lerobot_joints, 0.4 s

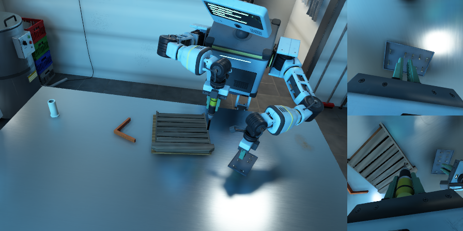R joints 133 15 -93 89 103 -91 74, 504 -22 223, 0 0 -100, 0 100 0, 32. L joints 102 31 -77 83 77 -90 125, 577 174 50, -1 -4 -100, -97 25 0, 11. Torso joints 372. Base. Camera 1493 109 937, -74 -24 -63, -36 93 7
{"right_j1.pos": 133.0, "right_j2.pos": 15.0, "right_j3.pos": -92.5, "right_j4.pos": 89.3, "right_j5.pos": 102.7, "right_j6.pos": -91.1, "right_j7.pos": 73.9, "right_grip.pos": 29, "left_j1.pos": 101.9, "left_j2.pos": 31.1, "left_j3.pos": -77.2, "left_j4.pos": 82.9, "left_j5.pos": 76.6, "left_j6.pos": -90.0, "left_j7.pos": 125.4, "left_grip.pos": 10, "t1.pos": 371.9, "forward.pos": 0.0, "left.pos": 0.0, "turn_left.pos": 0.0}

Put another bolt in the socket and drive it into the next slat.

{"right_j1.pos": 133.1, "right_j2.pos": 15.0, "right_j3.pos": -92.4, "right_j4.pos": 89.3, "right_j5.pos": 102.8, "right_j6.pos": -91.2, "right_j7.pos": 73.9, "right_grip.pos": 13, "left_j1.pos": 101.7, "left_j2.pos": 30.3, "left_j3.pos": -78.6, "left_j4.pos": 82.3, "left_j5.pos": 74.3, "left_j6.pos": -90.0, "left_j7.pos": 125.4, "left_grip.pos": 10, "t1.pos": 371.9, "forward.pos": 0.1, "left.pos": -0.2, "turn_left.pos": 0.0}
